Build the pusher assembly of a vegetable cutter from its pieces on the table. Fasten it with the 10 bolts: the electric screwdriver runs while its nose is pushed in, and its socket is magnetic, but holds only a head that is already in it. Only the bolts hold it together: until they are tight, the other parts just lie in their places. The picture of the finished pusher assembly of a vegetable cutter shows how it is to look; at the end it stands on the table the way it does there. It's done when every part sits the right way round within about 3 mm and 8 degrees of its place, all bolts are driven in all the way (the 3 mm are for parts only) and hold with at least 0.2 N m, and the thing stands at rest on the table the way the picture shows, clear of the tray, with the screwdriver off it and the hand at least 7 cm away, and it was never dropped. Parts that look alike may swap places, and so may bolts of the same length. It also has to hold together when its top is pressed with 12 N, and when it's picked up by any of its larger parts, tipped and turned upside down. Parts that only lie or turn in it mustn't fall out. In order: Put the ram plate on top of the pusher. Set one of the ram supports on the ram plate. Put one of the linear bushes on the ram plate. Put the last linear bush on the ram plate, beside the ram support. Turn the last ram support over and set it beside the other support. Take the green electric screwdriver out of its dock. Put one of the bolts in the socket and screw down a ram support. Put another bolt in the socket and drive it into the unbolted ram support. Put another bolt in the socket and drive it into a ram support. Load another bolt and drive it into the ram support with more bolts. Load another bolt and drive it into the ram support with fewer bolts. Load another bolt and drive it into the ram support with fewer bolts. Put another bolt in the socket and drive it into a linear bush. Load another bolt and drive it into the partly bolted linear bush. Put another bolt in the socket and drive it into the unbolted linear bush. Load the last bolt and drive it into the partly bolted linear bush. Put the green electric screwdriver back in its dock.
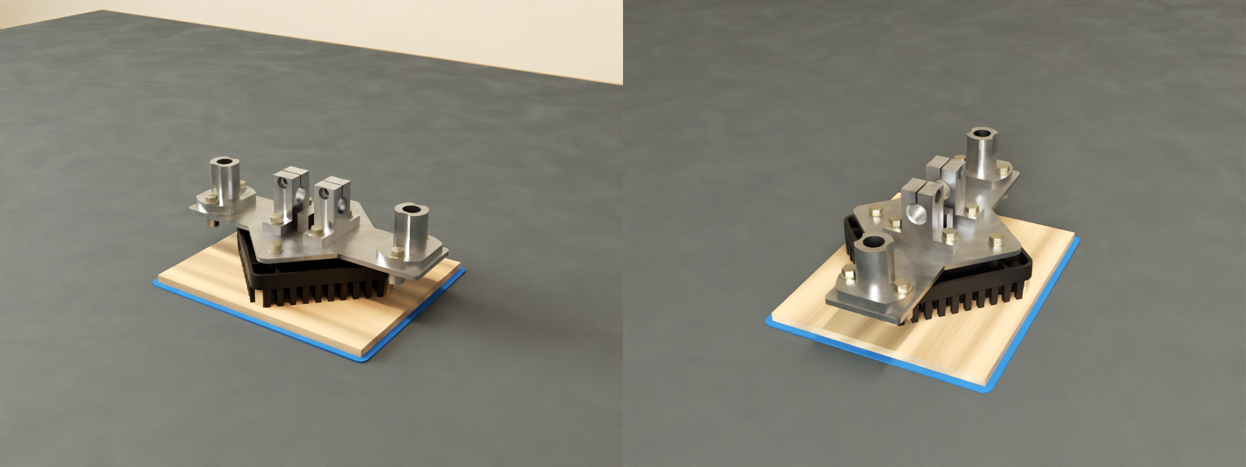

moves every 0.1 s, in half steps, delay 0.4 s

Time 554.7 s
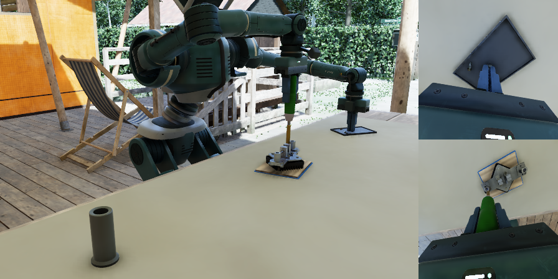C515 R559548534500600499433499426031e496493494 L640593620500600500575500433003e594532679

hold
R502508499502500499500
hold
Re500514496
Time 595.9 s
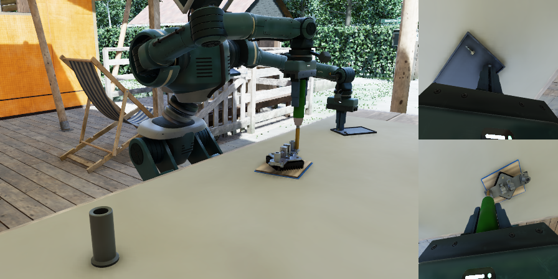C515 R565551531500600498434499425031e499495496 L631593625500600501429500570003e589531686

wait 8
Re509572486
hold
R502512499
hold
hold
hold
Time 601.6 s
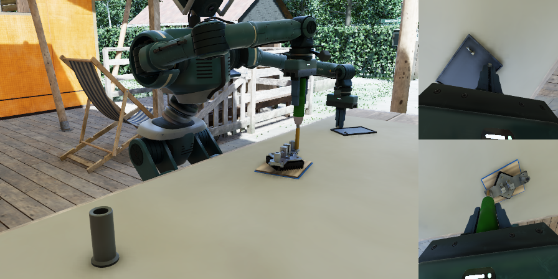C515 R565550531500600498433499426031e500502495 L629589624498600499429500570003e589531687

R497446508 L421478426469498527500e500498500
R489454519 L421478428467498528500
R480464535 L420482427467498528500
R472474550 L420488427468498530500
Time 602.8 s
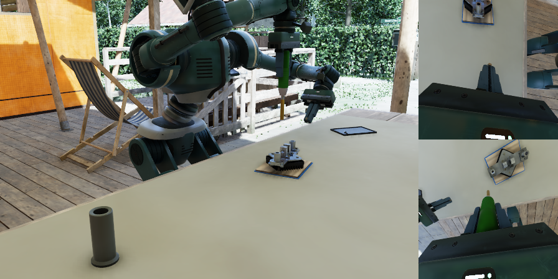C515 R556531550501600499433499426031e501491500 L584574581451566443425502566003e589537685

L432494443473498525500
L441492456477500521500
L456492471485500514500
L470494482491500509500
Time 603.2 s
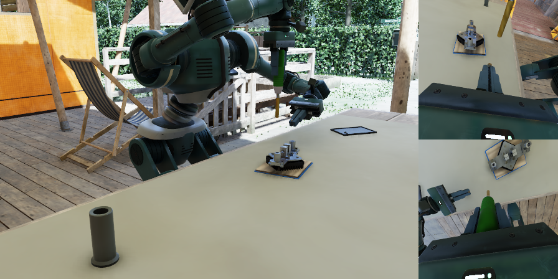C515 R553530554500600499433499426031e502490502 L567573565441539430424501565003e587552678

L485498492496500505500
hold
L500500500
hold
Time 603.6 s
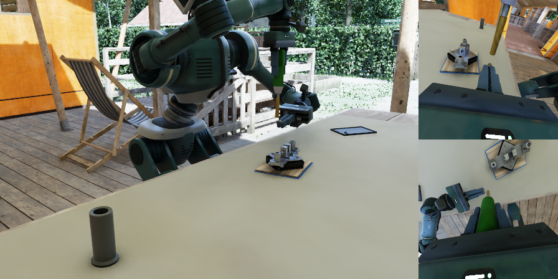C515 R553530554500600499433499426031e502490502 L556571556437520425424500565003e582564672

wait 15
R502500504
R504504507
R505506511
R505504511
R504504507
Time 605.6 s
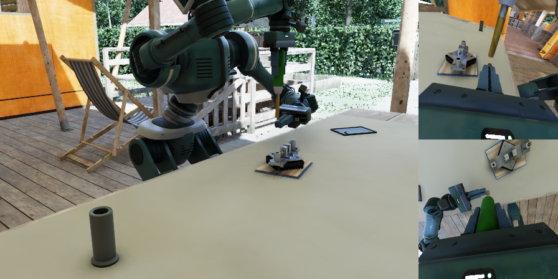C515 R553530554500600499433499426031e502490502 L555571556436518425424500565003e581566671

R502506504 L500498500
R501506502
R501504502
R501504502
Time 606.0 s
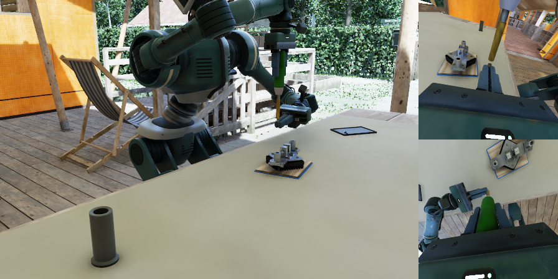C515 R554531556500600499433499426031e504490503 L555571556436518425424500565003e581566671

R500502500500498500500
R502502499500468500500
R501502497500426500500
R500502496500398500500e504516494
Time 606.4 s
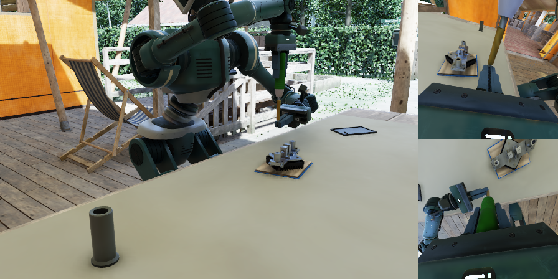C515 R555533557500600499433499426031e504491503 L555571556436518425424500565003e581566671

R501502497500392500500e495500496
R499502498500392500500
R499500498499394498500
R499498498499454498500
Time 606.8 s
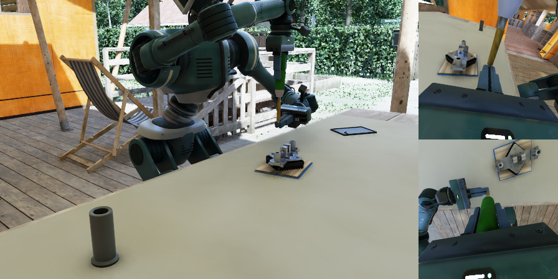C515 R555533556500600499454499411031e505492503 L555571556437519425424500565003e581566671

R499500498500540500500
R500500500500594500500
R501500502500608500500
R500502504497608499500
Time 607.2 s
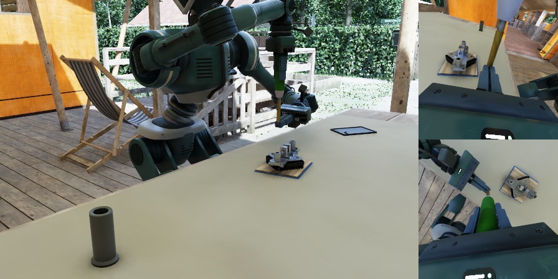C515 R555534556501600500531500405031e505495502 L555571556437519425424500564003e581566671

R500502504498608501500
R500502504500578500500
R501502502500534500500
hold
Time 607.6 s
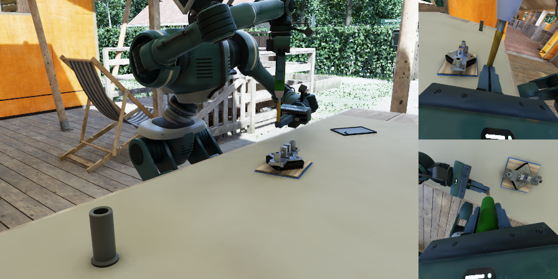C515 R555534556501600500482500402031e504492502 L555571556436519425424500565002e581566671

hold
hold
hold
hold
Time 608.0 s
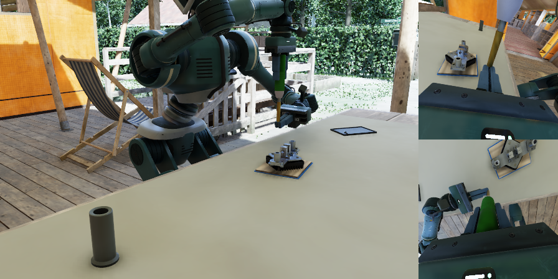C515 R555534557500600499433499426031e503488503 L555571556436519425424500565002e581566671

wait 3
L500498500498500501515
L500498500498500501509
hold
L498498501500500500500
R500500500 L501498502
R500498500 L505498506
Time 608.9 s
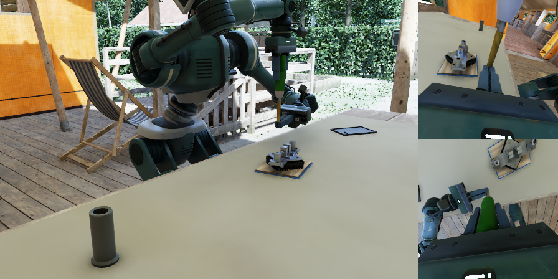C515 R555534557500600499433499425031e503488504 L555571556437519425424500565006e581566671

R500494496 L511498512501500502500
R495494487 L520498521509498504500
R494492476 L530502527520496512503
R490492458 L539504532536490522500
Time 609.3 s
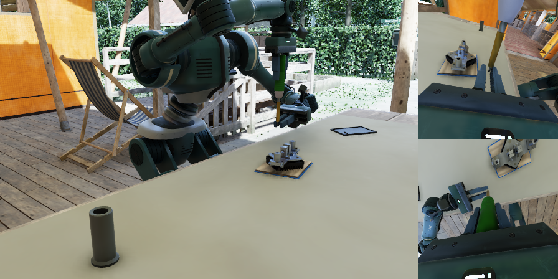C515 R555534557500600500433500425031e503488503 L555571556437519425424500565011e581566672

R485496440 L544506534551486530497
R482498426 L548506532561480536500
R481500420 L551510530567474540500
R482498417 L556510530569470539500
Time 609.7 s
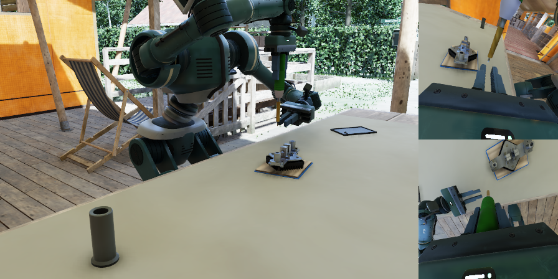C515 R554533553500600499433499425031e502488502 L560571561437522426423489562014e582562675

R479498416 L557508532571466538500
R479500414e445508467 L555506533571460538500
R477504415 L554506535568456537500
R478506417 L551506534567454533500
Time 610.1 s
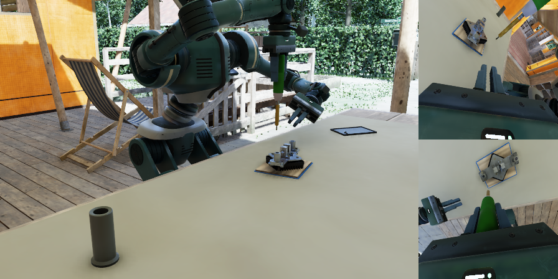C515 R550533537500600499433500425031e493491494 L571573568441539430424445534009e587549679

R479508421 L551506534566450532500
R483512432 L550506533563446531500
R487516448 L551506534561442527500
R493522465 L553504533558438526500
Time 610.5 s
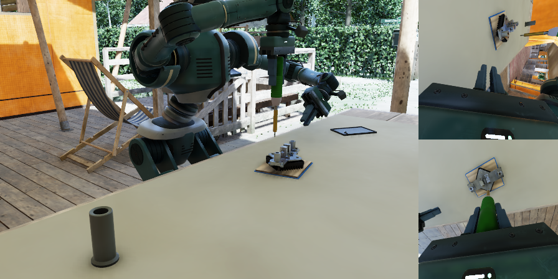C515 R546534519500600499434500425031e482493486 L582574575447558438441422478009e591539681

R496524479 L554502531557436523500
R500520491 L555502533555434519500
R502512499 L553502533552432518500
R501504502 L554504535550428515500
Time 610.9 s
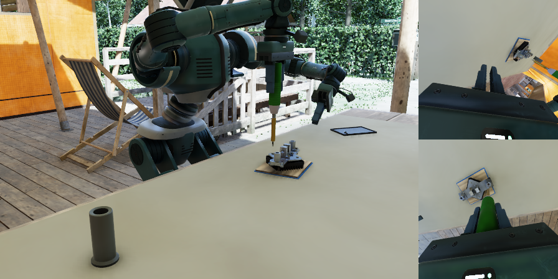C515 R543537506500600499433500425031e473497482 L593575582457574449477436427009e592534681

L553506533548426511500
L553508533545424508500
L554508535541422506500
L554510535539422502500
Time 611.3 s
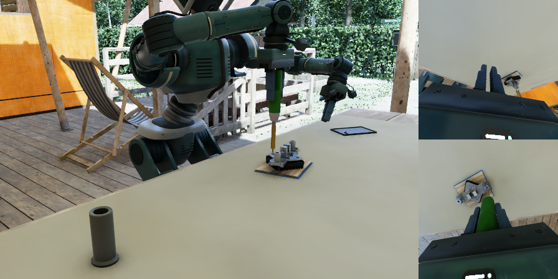C515 R543541504500600499433499425031e472499481 L605575589467586461526469409009e594532680

L554512535538420499500
L553514533533420494500
L551516534529422492500
L548516532524428490500
